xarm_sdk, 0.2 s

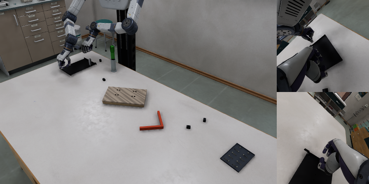R 614 -174 53, 0 0 -100, 93 -36 0, 7, tips 18 31 106, 18 63 108, 7 44 74, -10 41 66, -21 39 59. L 377 -123 83, 0 0 -100, -93 36 0, 7, tips 18 -31 106, 18 -62 108, 7 -44 74, -10 -40 66, -21 -39 59. Base. Camera 1714 877 856, -75 -30 -59, -38 93 0
right.set_servo_cartesian([613.6, -173.8, 52.5, -180.0, 0.1, 69.0])
right.set_gripper_position(60)
right.move_thumb(17.6, 31.4, 106.2)
right.move_index(18.1, 62.6, 107.6)
right.move_middle(6.6, 43.8, 74.5)
right.move_ring(-9.8, 40.5, 65.7)
right.move_little(-21.2, 39.1, 59.5)
left.set_servo_cartesian([377.1, -122.8, 83.1, 179.8, 0.2, -110.9])
left.set_gripper_position(60)
left.move_thumb(17.7, -31.3, 106.2)
left.move_index(18.0, -62.5, 107.6)
left.move_middle(6.6, -43.6, 74.3)
left.move_ring(-9.9, -40.4, 66.0)
left.move_little(-20.9, -38.7, 59.1)
base.move(0.0, 0.0, 0.0)

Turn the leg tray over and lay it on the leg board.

right.set_servo_cartesian([613.3, -172.9, 39.5, -180.2, 0.0, 69.0])
right.set_gripper_position(62)
right.move_thumb(17.7, 31.2, 106.2)
right.move_index(18.1, 62.7, 107.5)
right.move_middle(6.6, 43.8, 74.6)
right.move_ring(-9.9, 40.5, 65.7)
right.move_little(-21.0, 39.1, 59.7)
left.set_servo_cartesian([375.8, -122.3, 47.1, 179.9, 0.0, -110.9])
left.move_thumb(17.9, -31.3, 106.3)
left.move_index(17.9, -62.5, 107.6)
left.move_middle(6.6, -43.6, 74.5)
left.move_ring(-9.9, -40.4, 66.2)
left.move_little(-20.7, -38.7, 59.1)
base.move(0.0, -0.1, 0.0)
